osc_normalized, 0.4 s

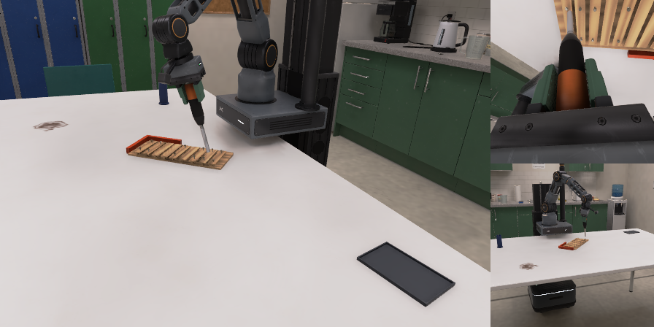R 387 231 209, -30 3 -95, 76 -59 -26, 33. Base. Camera 726 1208 469, -42 -81 -41, -89 45 3

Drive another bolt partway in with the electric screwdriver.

[-0.102, 0.083, 0.032, -0.215, -0.264, -0.120, 1.00, 0.000, 0.000, 0.000]
